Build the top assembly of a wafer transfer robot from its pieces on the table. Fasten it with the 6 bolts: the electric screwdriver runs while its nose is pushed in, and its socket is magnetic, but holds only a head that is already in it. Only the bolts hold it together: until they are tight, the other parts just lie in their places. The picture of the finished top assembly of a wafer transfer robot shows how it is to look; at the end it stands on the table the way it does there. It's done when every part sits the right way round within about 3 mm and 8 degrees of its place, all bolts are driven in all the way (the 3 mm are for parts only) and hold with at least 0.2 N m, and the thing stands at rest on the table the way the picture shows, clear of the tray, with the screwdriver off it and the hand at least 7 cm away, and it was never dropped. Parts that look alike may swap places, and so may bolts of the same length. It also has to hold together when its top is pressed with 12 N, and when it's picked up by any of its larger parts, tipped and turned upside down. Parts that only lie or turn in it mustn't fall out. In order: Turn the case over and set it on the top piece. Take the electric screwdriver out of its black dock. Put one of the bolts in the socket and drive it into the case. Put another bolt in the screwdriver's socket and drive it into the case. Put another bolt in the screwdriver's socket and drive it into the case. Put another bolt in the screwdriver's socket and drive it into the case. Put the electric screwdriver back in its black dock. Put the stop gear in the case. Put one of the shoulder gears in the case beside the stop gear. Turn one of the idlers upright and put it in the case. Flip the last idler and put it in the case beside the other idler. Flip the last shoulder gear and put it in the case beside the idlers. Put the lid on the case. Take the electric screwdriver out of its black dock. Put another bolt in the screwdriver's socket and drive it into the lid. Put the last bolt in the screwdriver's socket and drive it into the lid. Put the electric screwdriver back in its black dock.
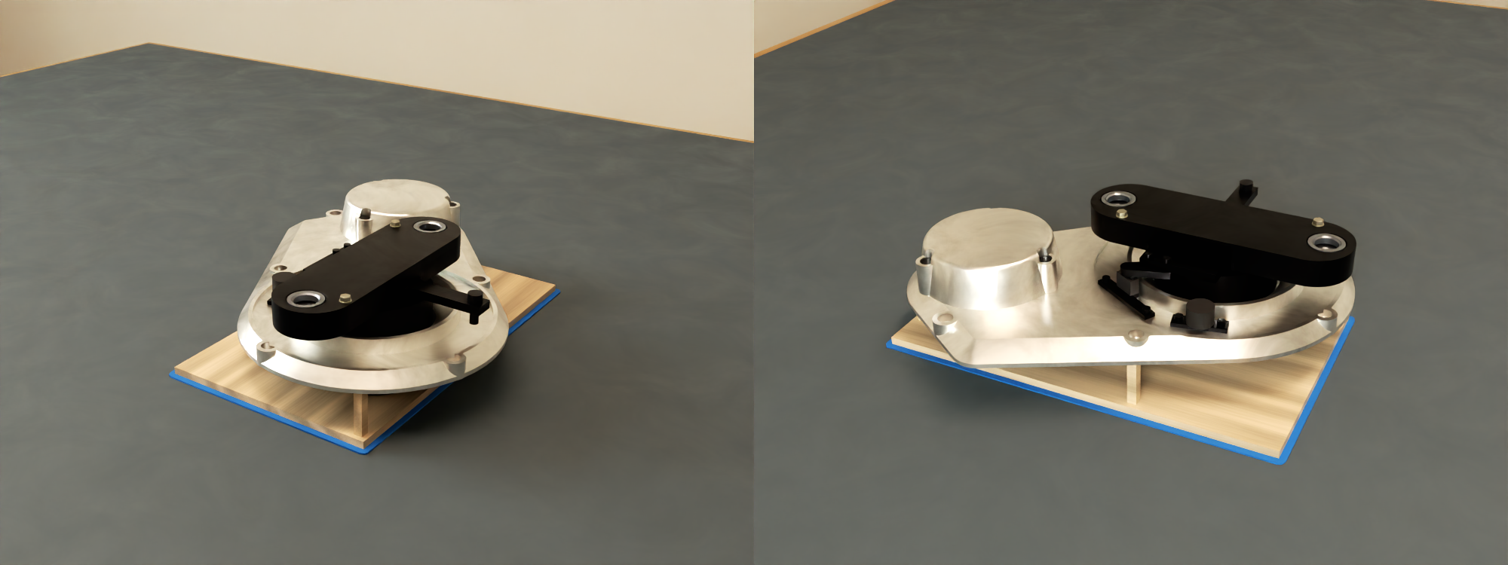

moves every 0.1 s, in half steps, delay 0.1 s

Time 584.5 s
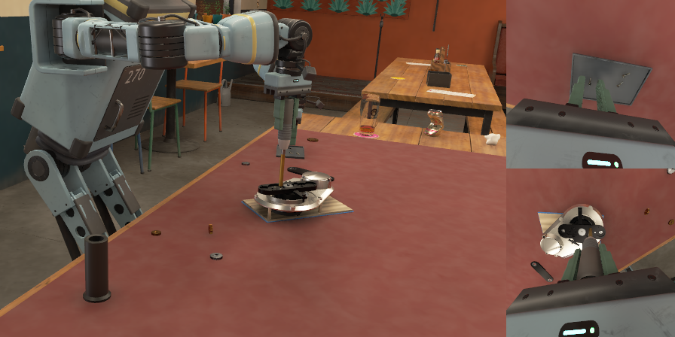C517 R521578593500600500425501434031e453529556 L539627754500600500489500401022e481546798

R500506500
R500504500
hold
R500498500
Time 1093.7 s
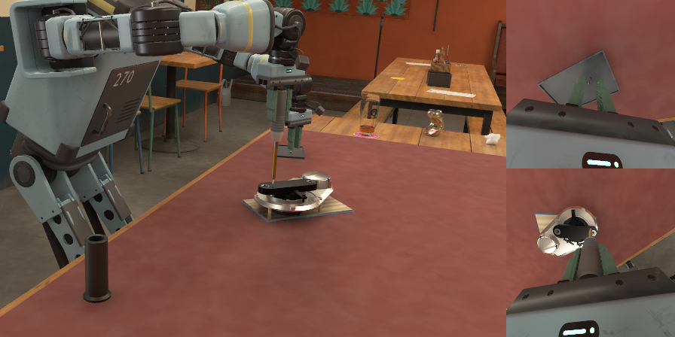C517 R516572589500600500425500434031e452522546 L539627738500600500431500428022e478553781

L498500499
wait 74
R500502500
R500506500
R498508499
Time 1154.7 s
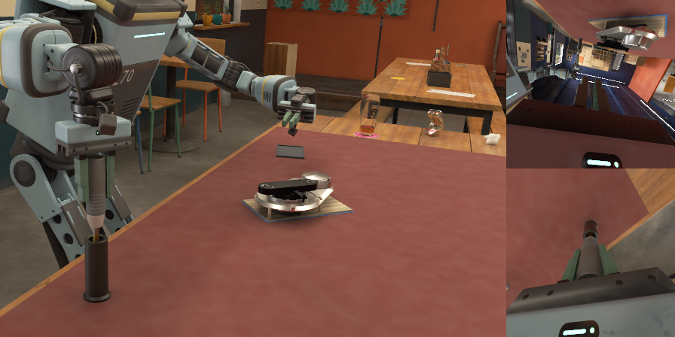C517 R437588482501600499425500434031e368532517 L527592670469517406595500469011e481573766

hold
hold
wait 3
R500502500
R501506498
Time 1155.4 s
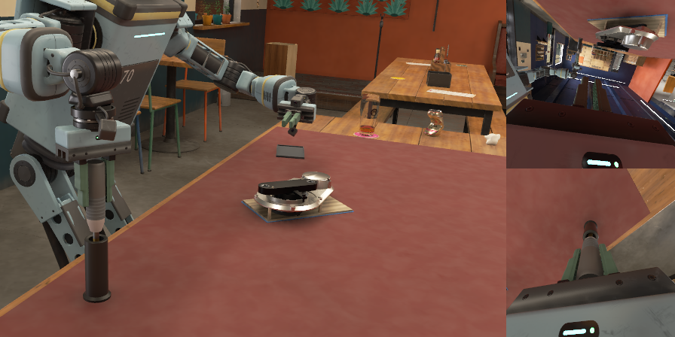C517 R437589482501600499425500434031e367532517 L527592670469517406595500469011e481573766

R500508500
R500508500
R500508500
R502508501
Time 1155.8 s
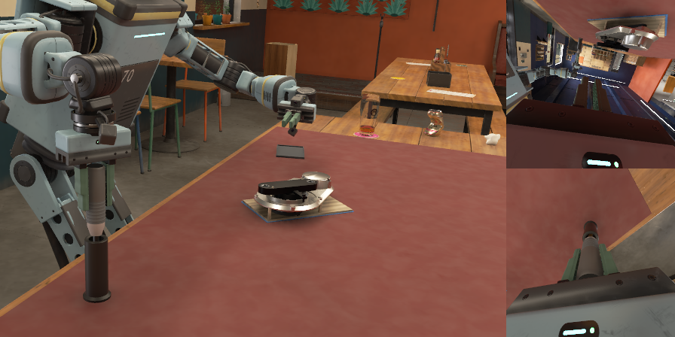C517 R437592482501600499425500434031e368533517 L527592670469517406595500469011e481573766

R502510501
R500510500
R498508499
R500508500
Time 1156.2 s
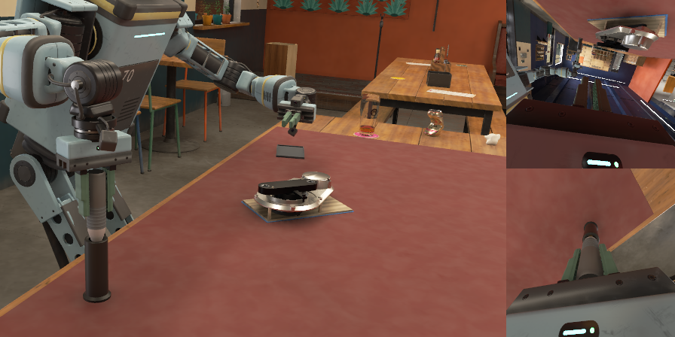C517 R437594482501600499425500434031e368533517 L527592670469517406595500469011e481573766

R500508500
R499508502
hold
R500498500
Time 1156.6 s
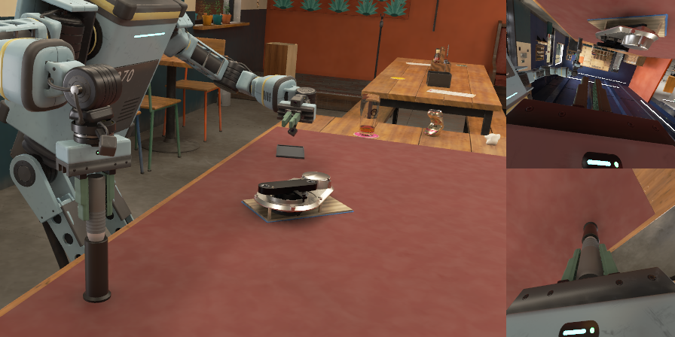C517 R437595482501600499425500434031e368533517 L527592670469517406595500469011e481573766

hold
hold
hold
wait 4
R500500500500500500528
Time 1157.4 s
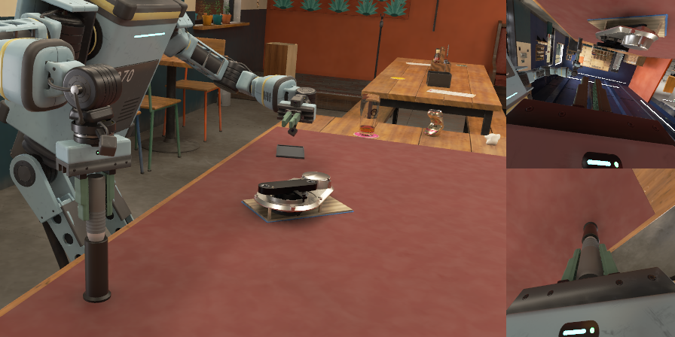C517 R437595482501600499425500434031e368533517 L527592670469517406595500469011e481573766

hold
hold
hold
hold
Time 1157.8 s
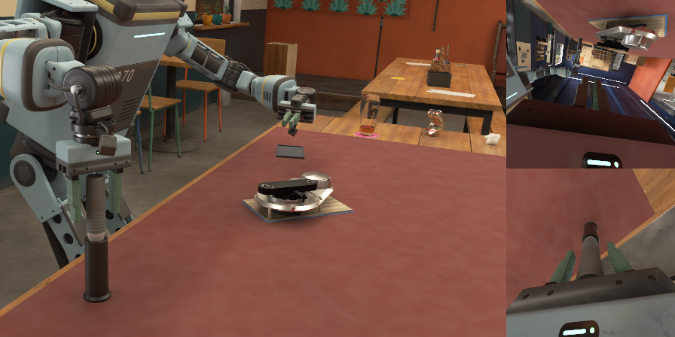C517 R437595482501600499425500434059e368533517 L527592670469517406595500469011e481573766

R500486500
R500468500
R500444500
R499426502
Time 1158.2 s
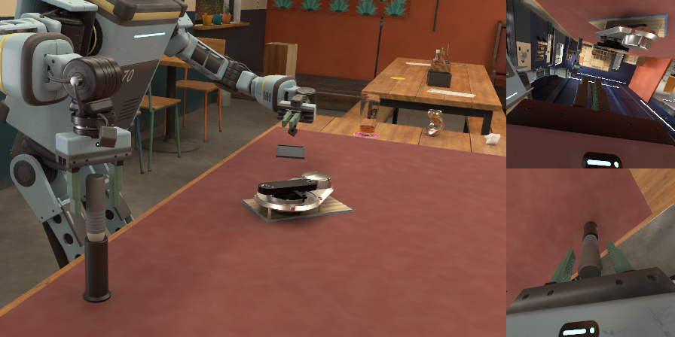C517 R437589482501600499425500434059e368532517 L527592670469517406595500469011e481573766

R501422503
R502426501
R501442498
R499458497
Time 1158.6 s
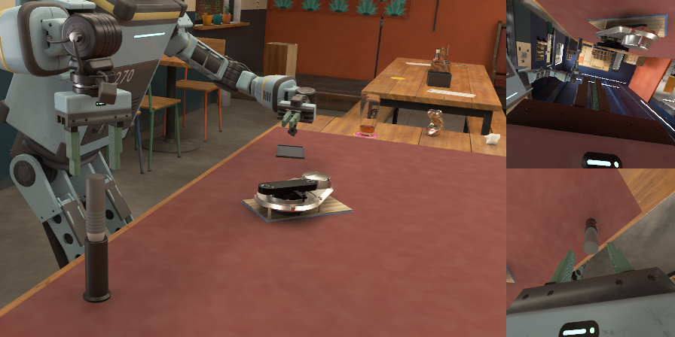C517 R437574482501600499425500434059e368531517 L527592670469517406595500469011e481573766

R500476500
hold
R500500500
hold
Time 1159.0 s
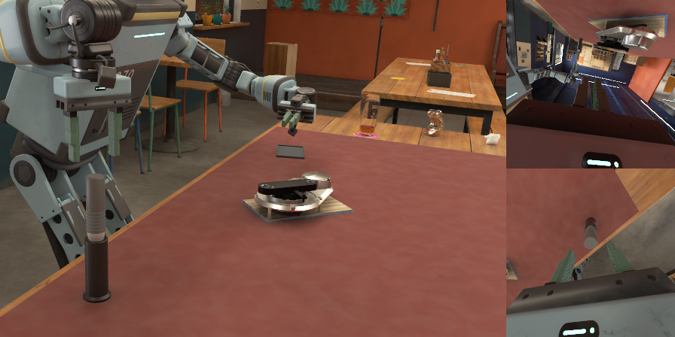C517 R437570482501600499425500434059e369531517 L527592670469517406595500469011e481573766

hold
hold
hold
hold
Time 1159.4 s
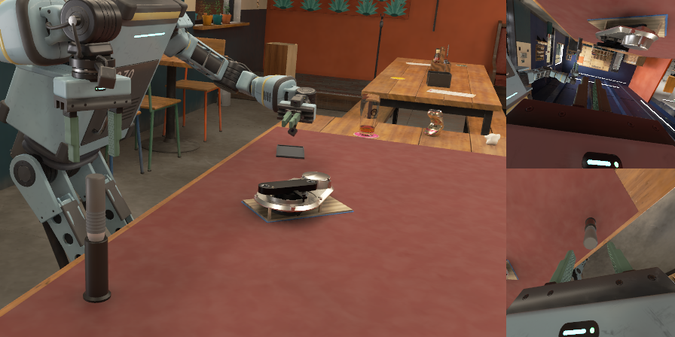C517 R437570482501600499425500434059e369531517 L527592670469517406595500469011e481573766

hold
hold
hold
hold
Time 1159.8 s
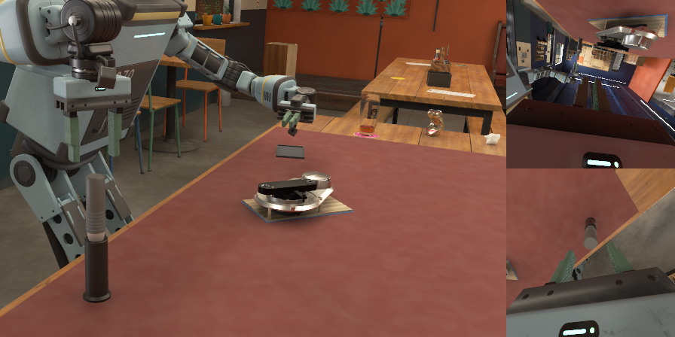C517 R437570482501600499425500434059e369531517 L527592670469517406595500469011e481573766

done
